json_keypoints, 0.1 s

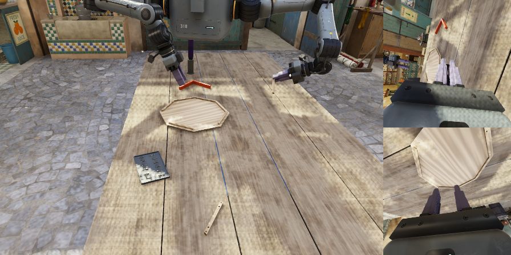R 418 4 183, -7 42 -91, -99 -12 2, 36. L 168 413 138, -12 -89 -43, -20 45 -87, 9. Base. Camera 1405 273 595, -82 -19 -54, -23 97 1
{"right": {"points": [426.6, -46.0, 291.9, 445.3, 7.6, 182.6, 389.9, 0.6, 183.9]}, "left": {"points": [181.9, 519.7, 190.2, 165.1, 419.0, 125.6, 170.8, 406.1, 150.5]}, "base": [0.0, 0.0, 0.000]}

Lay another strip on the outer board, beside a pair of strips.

{"right": {"points": [415.7, -23.2, 296.1, 424.6, 36.3, 188.6, 371.0, 20.6, 190.0]}, "left": {"points": [209.1, 474.0, 189.1, 182.0, 367.9, 139.1, 187.0, 360.1, 156.9]}, "base": [0.1, -0.1, 0.000]}
